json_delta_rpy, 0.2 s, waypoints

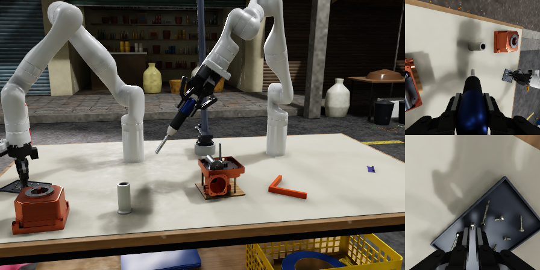R 337 -703 31, 0 0 -100, -91 -41 0, 9. L 479 -137 309, 1 -56 -83, 0 -83 56, 32. Camera 1592 -265 513, -96 15 -25, 16 99 0

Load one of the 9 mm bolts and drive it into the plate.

{"right": {"position": {"x": 0.2, "y": 0.8, "z": -3.4}}, "left": {"position": {"x": 0.0, "y": 0.2, "z": 1.0}, "rotation": {"roll": -0.2, "pitch": 0.0, "yaw": 0.0}, "grip": 0.01}}
